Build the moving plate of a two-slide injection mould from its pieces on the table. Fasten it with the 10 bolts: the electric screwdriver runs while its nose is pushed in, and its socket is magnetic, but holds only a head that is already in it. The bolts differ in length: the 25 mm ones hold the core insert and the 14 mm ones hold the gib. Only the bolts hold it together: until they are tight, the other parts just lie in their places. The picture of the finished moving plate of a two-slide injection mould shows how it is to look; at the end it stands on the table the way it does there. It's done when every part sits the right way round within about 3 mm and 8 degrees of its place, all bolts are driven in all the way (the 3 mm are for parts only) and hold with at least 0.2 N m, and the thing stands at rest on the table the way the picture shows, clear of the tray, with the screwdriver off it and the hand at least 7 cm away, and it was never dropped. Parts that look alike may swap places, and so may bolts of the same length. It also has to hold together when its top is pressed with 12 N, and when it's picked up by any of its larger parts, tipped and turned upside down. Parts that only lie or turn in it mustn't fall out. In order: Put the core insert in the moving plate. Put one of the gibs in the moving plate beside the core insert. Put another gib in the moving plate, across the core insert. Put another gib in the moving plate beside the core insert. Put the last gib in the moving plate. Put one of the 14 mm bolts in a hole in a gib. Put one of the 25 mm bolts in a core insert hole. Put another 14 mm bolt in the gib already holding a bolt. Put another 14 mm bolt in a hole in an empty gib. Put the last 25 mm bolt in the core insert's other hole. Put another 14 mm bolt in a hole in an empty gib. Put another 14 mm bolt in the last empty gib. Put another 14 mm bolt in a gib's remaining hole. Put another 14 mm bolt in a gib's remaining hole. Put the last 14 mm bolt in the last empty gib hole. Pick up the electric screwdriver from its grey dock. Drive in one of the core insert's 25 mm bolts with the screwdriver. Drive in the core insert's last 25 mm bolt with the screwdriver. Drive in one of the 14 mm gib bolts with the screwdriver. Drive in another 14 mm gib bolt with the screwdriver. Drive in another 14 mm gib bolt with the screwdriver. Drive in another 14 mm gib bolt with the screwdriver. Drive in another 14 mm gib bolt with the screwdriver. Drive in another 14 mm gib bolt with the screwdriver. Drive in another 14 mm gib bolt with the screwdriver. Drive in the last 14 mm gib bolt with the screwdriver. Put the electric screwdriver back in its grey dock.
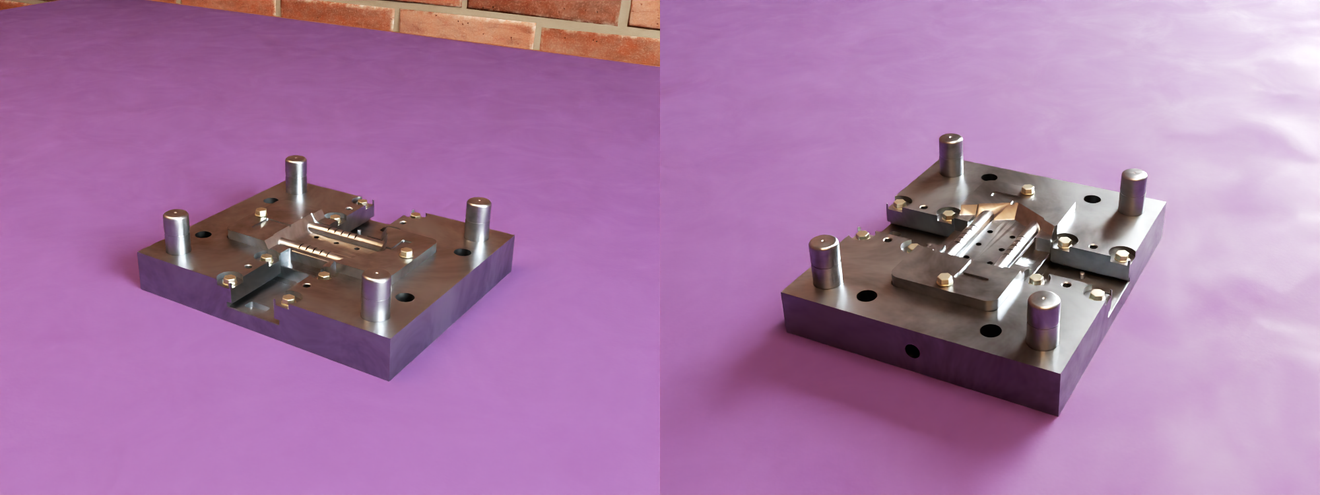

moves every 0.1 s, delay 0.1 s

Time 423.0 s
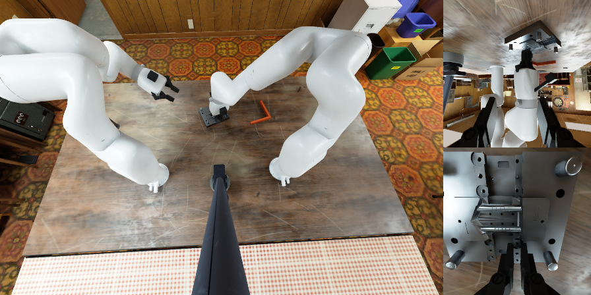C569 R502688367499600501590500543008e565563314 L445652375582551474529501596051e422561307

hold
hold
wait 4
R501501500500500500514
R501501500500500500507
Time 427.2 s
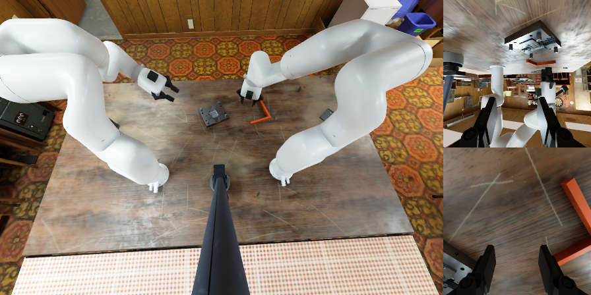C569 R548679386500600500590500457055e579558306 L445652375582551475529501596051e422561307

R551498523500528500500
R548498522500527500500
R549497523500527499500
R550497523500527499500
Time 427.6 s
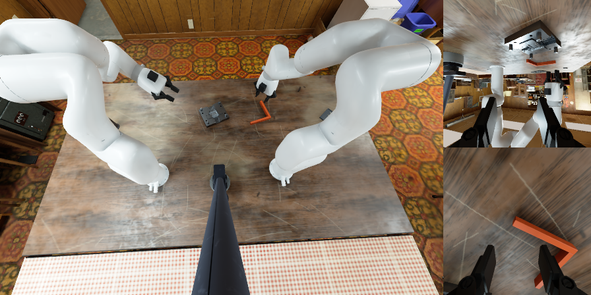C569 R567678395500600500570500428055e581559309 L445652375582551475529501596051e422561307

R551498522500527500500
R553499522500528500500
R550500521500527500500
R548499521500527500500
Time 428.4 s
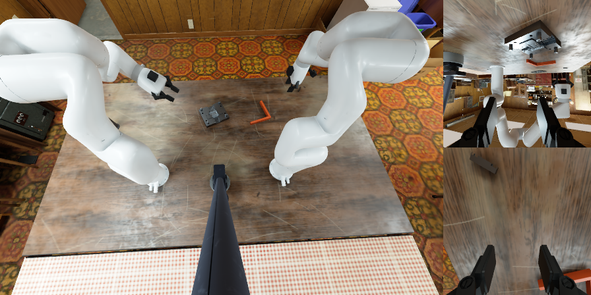C569 R612677415500600499490499401055e587566328 L445652375582551475529501596051e422561307

R543504520500524500500e505517526
R536505516500520499500
R528507512500515499500
R519509508500511500500
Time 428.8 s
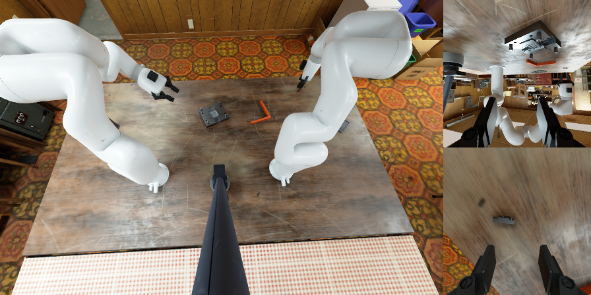C569 R630679423500600499458499409055e590573337 L445652375582551475529501596051e422561307

R511510504500506500500
R505508502501503500500
R501506501
R500504500
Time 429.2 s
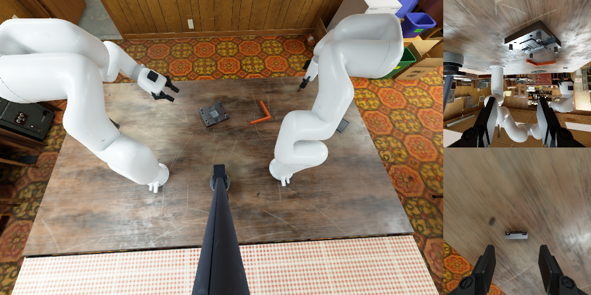C569 R634683425499600499450499413055e591575340 L445652375582551475529501596051e422561307

R500502499
R500501499
hold
hold
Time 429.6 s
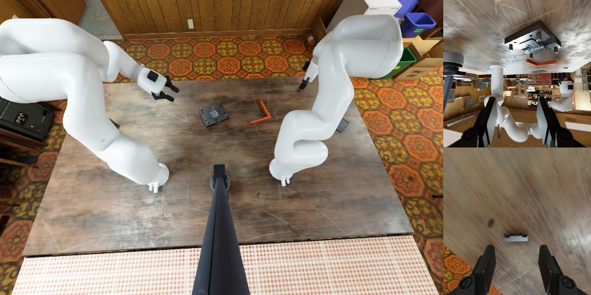C569 R634684425500600499450499413055e591576340 L445652375582551474529501596051e422561307

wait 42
R500501500500500500496
R499503501500499500500
R497507502
R496510503500499500500
R496513503500499500500
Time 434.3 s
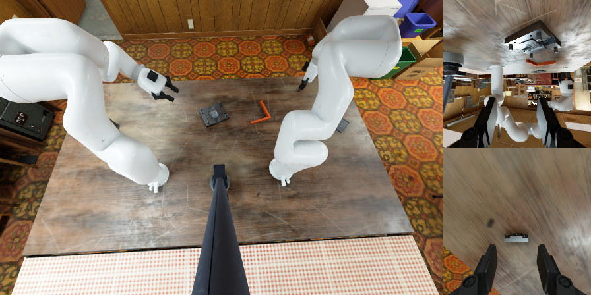C569 R633686425500600499451499413051e591577341 L445652375582551474529501596051e422561307

R496515502500498500500
R496515502
R499512502
R500509501
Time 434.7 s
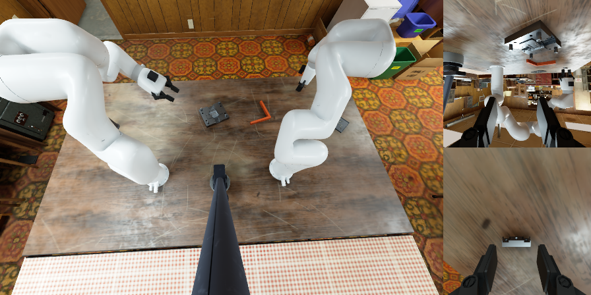C569 R632692426500600499453499412051e591579344 L445652375582551474529501596051e422561307

R501505500
hold
R499502500
hold
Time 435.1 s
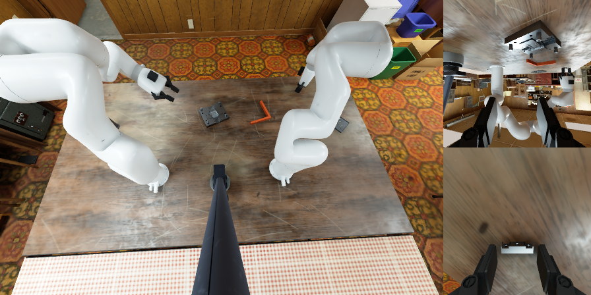C569 R632694426500600499453499412051e591580345 L445652375582551475529501596051e422561307

hold
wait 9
R500500500500500500460
R500500500500500500460
R500500500500500500460
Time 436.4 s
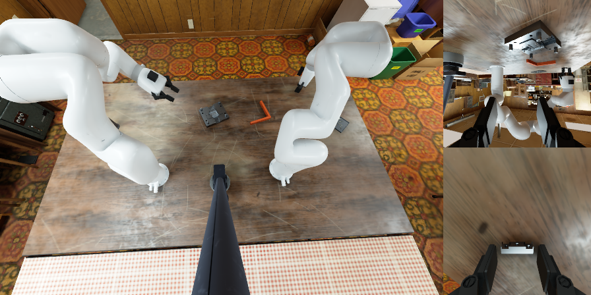C569 R632694427500600499453499412051e591580345 L445652375582551475529501596051e422561307

hold
R500500500500500500460
R500500500500500500462
hold
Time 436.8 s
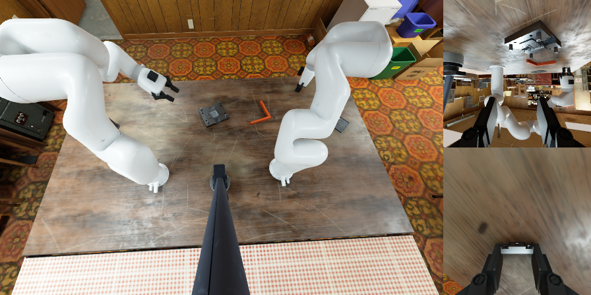C569 R632694426500600499453499412038e591580345 L445652375582551474529501596051e422561307

hold
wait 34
L500500500500500500472
R500497500 L502499501502501499500
R500494500 L505498502505502499500
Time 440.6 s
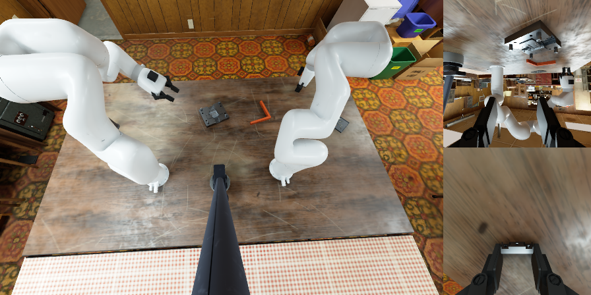C569 R632694426500600499453499412037e591580345 L445652375582551475529501596051e422561307

R499487500 L510496504510504498500
R497481499500501500500 L515494505516506497500
R492476498500504501500 L521493506522508497500
R486475496499508502500 L524491508527509497500
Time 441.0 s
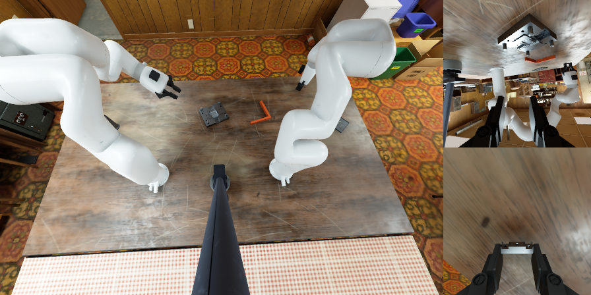C569 R631687426500600500452500412037e590576341 L450650377582552478536482592023e421559303

R477476493499513503500 L527489509530511497500
R468477491499518504500 L529489510532512497500
R460481488498524505500 L531488510533512498500
R454486487497527506500 L529489511532512499500
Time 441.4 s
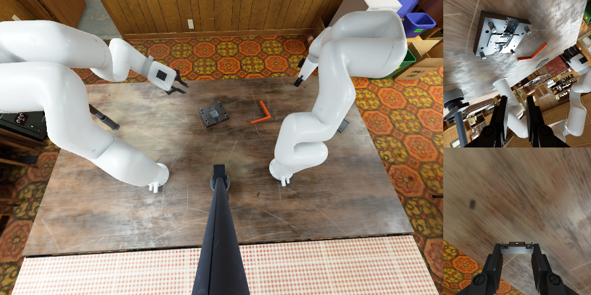C569 R620677423494600499433496426037e586570333 L462645381582556488548444567023e419558295

R451487485496528507500 L529488512532512499500
R451487485496529507500 L529490511530512500500
R449485485495529507500 L528491510527510501500
R449485485494528507500 L526497507521508501500
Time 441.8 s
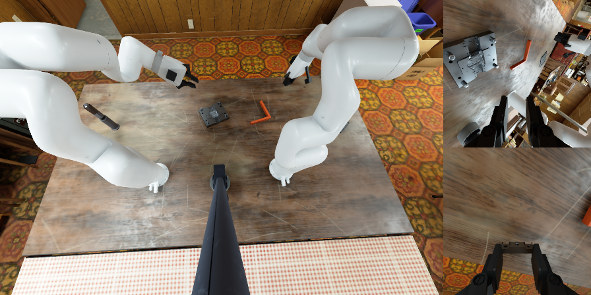C569 R599671417484599499409485461037e583564323 L474641385581558499557422526023e419557291

R450484485494529507500 L522500505515506501500
R451484487493528507500 L517503504510504501500
R450484487492528507500 L511503503
R450485486491528507500 L507504500502500500500
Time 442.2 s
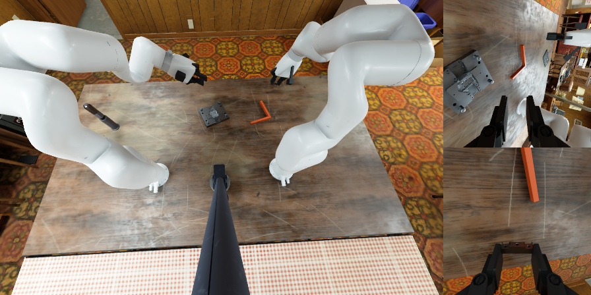C569 R577664411474596498404474503037e582560314 L483641388581559504559419504023e420557292

R451486485491528507500 L503503500
R451487486490527506500
R450487487489527506500
R447487485488527507500 L500500500
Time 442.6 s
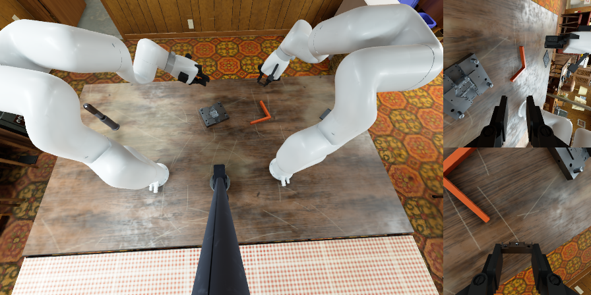C569 R556659405464593498416469545037e581558308 L484642388581559505559419504023e421557292

R448486485488527507500
R451486486488526506500
R449486486487526506500
R448485486486526506500
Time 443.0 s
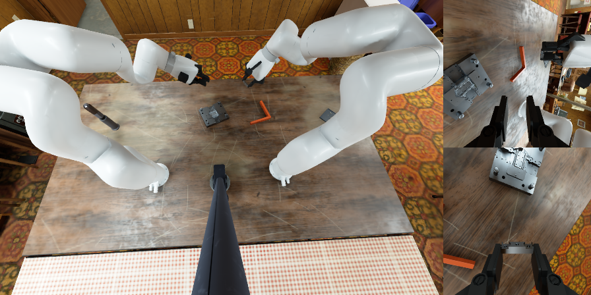C569 R534653398454589497445474579037e581558303 L484642388581559505559419504023e421557292

R451486486486525506500
R453487486487524506500
R458492487488520506500
R462497489489516505500
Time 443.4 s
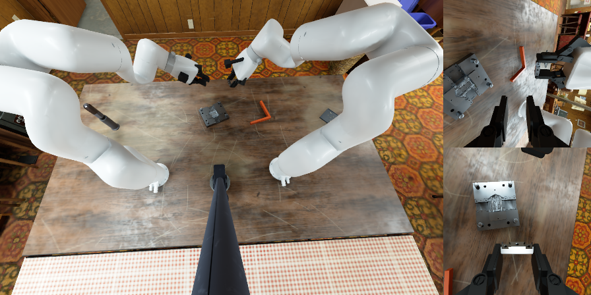C569 R513647392446584498479489597037e580557301 L484642388581559505559419504023e421557292

R472502494492512503500
R479504496495508502500
R487506498
R493506499499501501500
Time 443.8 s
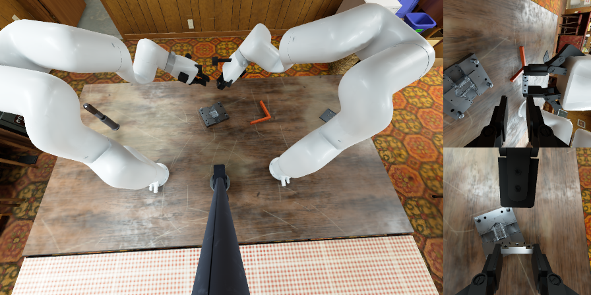C569 R502648389443582498495500600037e577558303 L484642388581559505559419504023e420557292

R497504499
R499501500
hold
hold
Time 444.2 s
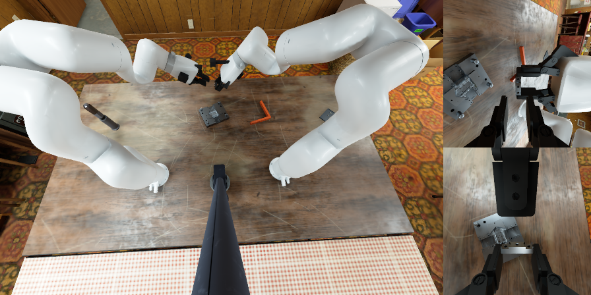C569 R501650389442582497495500600037e577558304 L484642388581559505559419504023e421557292

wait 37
L502501500
L505503501
L508506501
L510507500
L512507500
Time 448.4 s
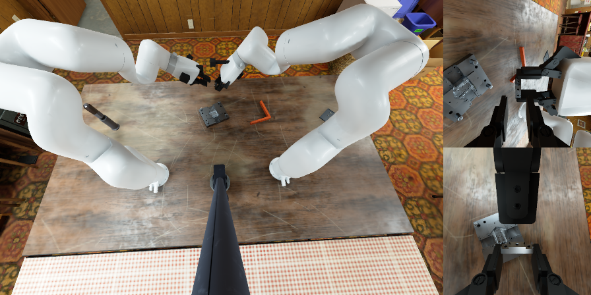C569 R501650389442582497495500600037e577558304 L487644388581559505559419504023e422557294

L515509500
L513509501
L510506501
L506504500
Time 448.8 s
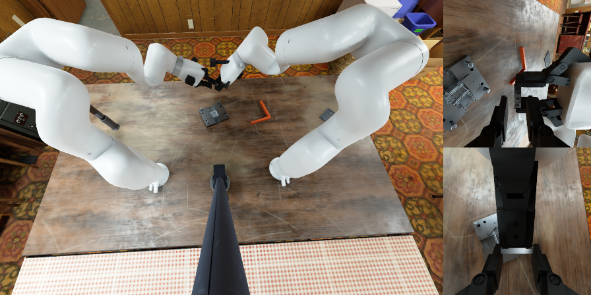C569 R501650389442582497495500600037e577558304 L492647388581559505559419504023e425558296

L505503499
L503502500
hold
L501500500
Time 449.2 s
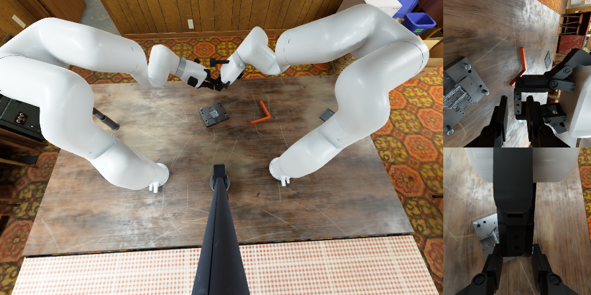C569 R501650389442582497495500600037e577558304 L494648388581559505559419504023e426558297

hold
L500501500500500500476
hold
hold
hold
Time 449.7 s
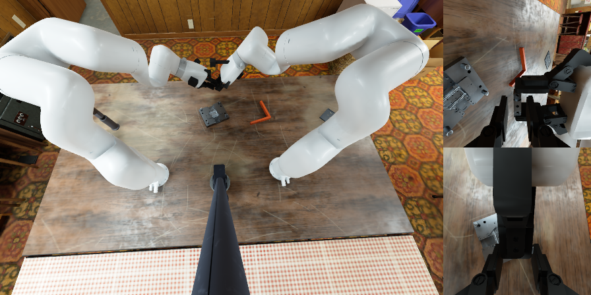C569 R501650389442582497495500600037e577558304 L494648388581559505559419504019e426558297

hold
L500500500
hold
hold
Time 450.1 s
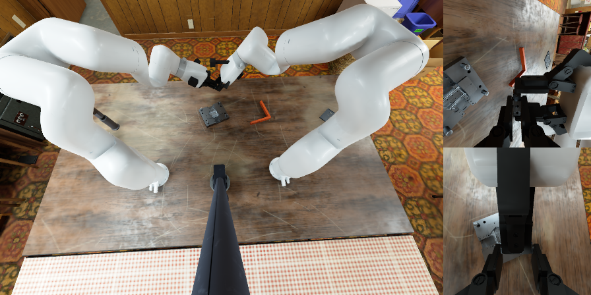C569 R501650389442582497495500600037e577558303 L494648388581559505559419504009e426558297

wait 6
R500500500500500500515
R500500500500500500514
hold
hold
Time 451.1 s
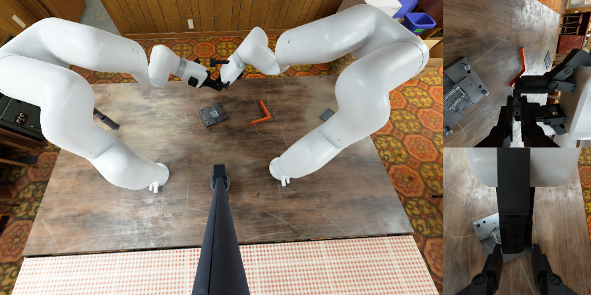C569 R501650389442582498495500600040e577558303 L494648388581559505559419504009e426558297

hold
hold
hold
hold
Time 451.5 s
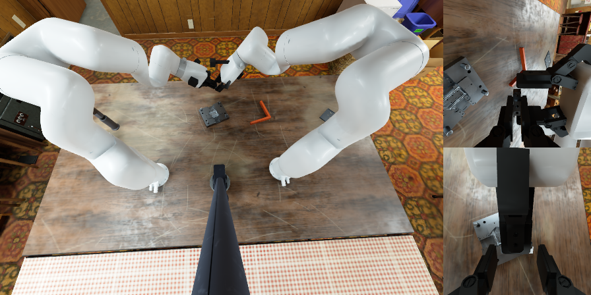C569 R501650389442582497495500600051e577558303 L494648388581559505559419504009e426558297

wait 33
R501498500 L499499500
R503496501 L497497500
R507491501 L493496501499499501500
R511488501500500500536 L491496501499499502500
R517487502502499499500 L491498500498499505500
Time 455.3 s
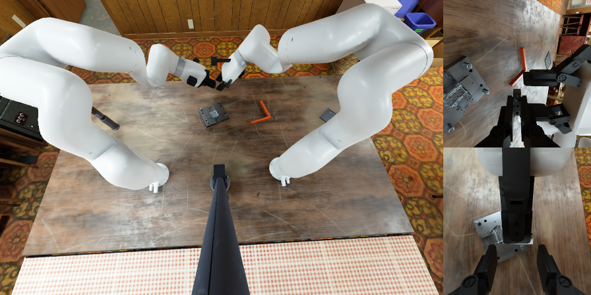C569 R503646389442582498495499600051e579557302 L492647388580560505560420505009e425558296

R526490503503498498500 L492502499497498509500
R535494504504496497500 L494511498495497514500
R541498505505494496500 L498519497493495519500
R547504506506493495500 L500526498492493523500
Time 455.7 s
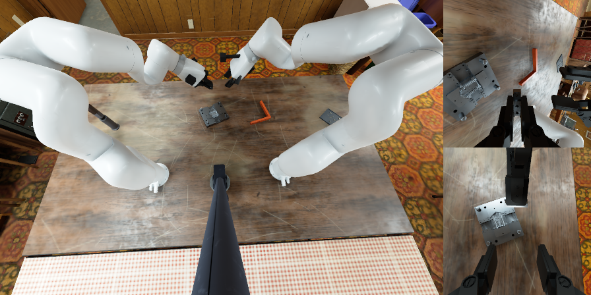C569 R518644391446584500489493599052e583557297 L489651387566575503574434514009e425558295

R550509508507492495500 L502529499493491526500
R552512508507491494500 L504532498493490528500
R553510508508491493500 L506532498495490529500
R551509507508492493500e509500496 L504531499496490527500e530509513
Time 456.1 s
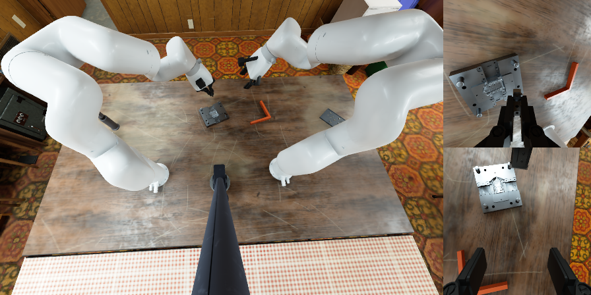C569 R540647394453588503476484596085e586557294 L490664387532595502590469531009e433560300

R550512507507492493500 L504530499497491523500
R551513507507491493500 L502528500498492519500
R551512507507491493500 L502526499499494515500
R552512507507492493500 L501521500499496510500
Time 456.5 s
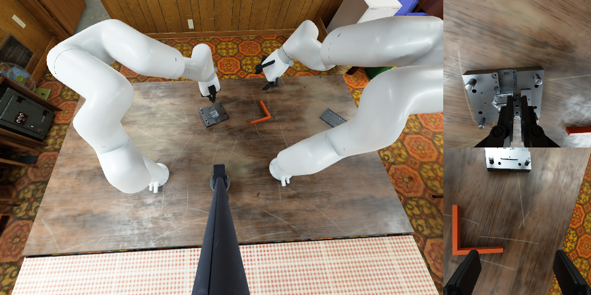C569 R562652397461592508462476589087e588557294 L492676387504600501591496542009e445565305

R552512507506491493500 L501516499500498505500
R553512507506491493500 L500511500500499502500
R553511507506491492500 L501508500
R554511503506491492500
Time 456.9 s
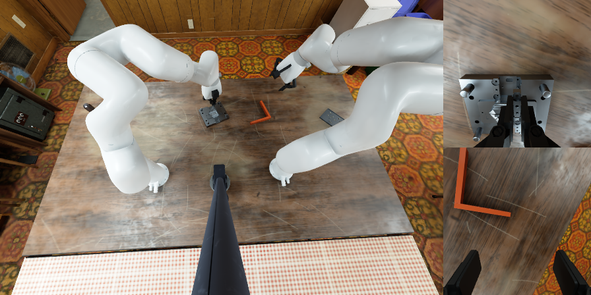C569 R584657400469594511448473581087e589557297 L492682387499600500590501544009e449567307

R549511497506491493500 L500502500
R549511490506492492500 L500501499
R545511484505491492500
R547510480505491492500
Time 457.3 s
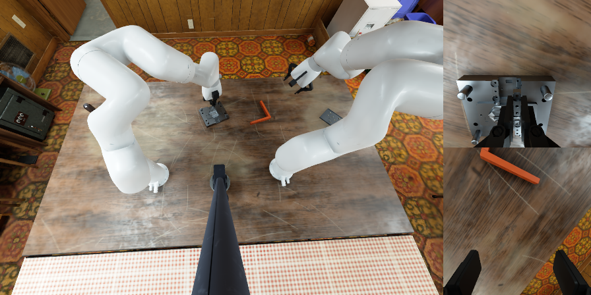C569 R605662397478596516434473570087e590557296 L492683386499600500590501544009e449567307

R547512476504491492500
R548513476504491492500
R548512477504491492500
R548512478504491492500
